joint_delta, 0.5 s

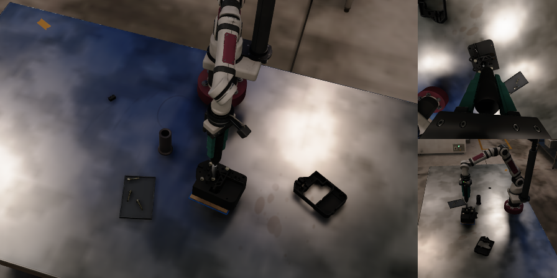R joints -12 25 86 -24 81 109, 417 87 234, 0 0 -100, 86 -50 0, 33. Camera 1371 277 1568, -59 -13 -80, -29 96 5

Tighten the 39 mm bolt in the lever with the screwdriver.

R470450511484549511468
